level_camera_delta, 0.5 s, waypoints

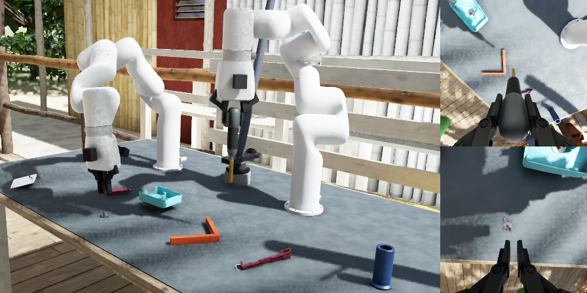R -326 416 1249, 9 99 -5, 86 -10 -51, 11. L 44 189 1181, 0 100 0, 97 0 24, 35. Camera 518, 1 22 97, 100 -4 0

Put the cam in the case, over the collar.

R496514490505479510500 L500499500500500500465
